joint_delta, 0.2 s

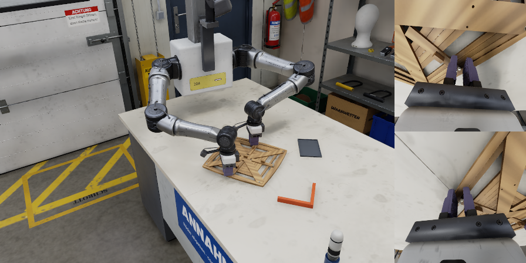R joints 75 23 -85 75 -103 85 -25, 613 -120 26, 0 0 -100, -97 23 0, 16. L joints 88 30 -108 111 81 -73 -20, 447 92 26, 0 0 -100, -97 23 0, 16. Torso joints 222. Base. Camera 1651 -568 896, -82 26 -51, 33 94 -6

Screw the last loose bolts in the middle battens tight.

R500501500503500500499494 L500500500500500500500494 B500500500
